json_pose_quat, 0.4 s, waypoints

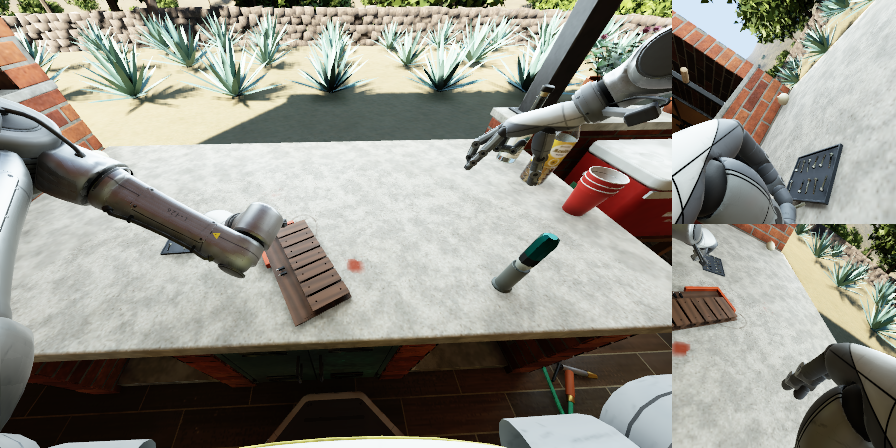R 539 -379 280, 0 0 -100, 64 77 0, 104, tips 9 -10 133, 26 112 135, 7 112 136, -11 43 71. L 532 297 82, -1 49 -87, -66 -66 -36, 0, tips 19 -44 122, 20 -56 124, 7 -46 75, -11 -44 67. Base. Camera 135 -4 551, 69 -3 -72, -4 -100 0
{"right": {"position": [0.539, -0.379, 0.280], "rotation": [0.001, -0.342, -0.940, 0.001], "gripper": 0.104, "thumb": [0.009, -0.010, 0.133], "index": [0.026, 0.112, 0.135], "middle": [0.007, 0.112, 0.136], "ring": [-0.011, 0.043, 0.071]}, "left": {"position": [0.532, 0.297, 0.082], "rotation": [0.234, -0.907, 0.338, 0.095], "gripper": 0.000, "thumb": [0.019, -0.044, 0.122], "index": [0.020, -0.056, 0.124], "middle": [0.007, -0.046, 0.075], "ring": [-0.011, -0.044, 0.067]}, "base": [0.000, 0.000, 0.000]}

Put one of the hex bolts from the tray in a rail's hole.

{"right": {"gripper": 0.103, "thumb": [0.009, -0.010, 0.134], "ring": [-0.011, 0.043, 0.070]}, "left": {"position": [0.517, 0.246, 0.087], "rotation": [0.289, -0.834, 0.445, 0.148], "thumb": [0.017, -0.046, 0.121], "index": [0.020, -0.055, 0.123], "middle": [0.007, -0.047, 0.075], "ring": [-0.011, -0.044, 0.066]}}
